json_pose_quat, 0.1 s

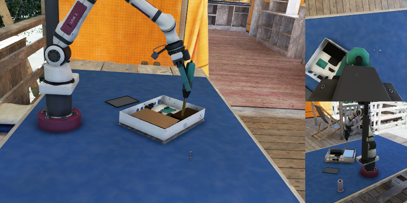R 498 -65 211, 40 -9 -91, -21 -98 1, 34. Camera 283 -1167 557, 7 93 -35, 100 -5 8
{"arm": {"position": [0.498, -0.065, 0.211], "rotation": [0.025, 0.972, -0.103, 0.210], "gripper": 0.034}}

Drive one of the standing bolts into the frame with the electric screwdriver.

{"arm": {"position": [0.508, -0.114, 0.205], "rotation": [0.017, 0.975, -0.056, 0.215], "gripper": 0.000}}
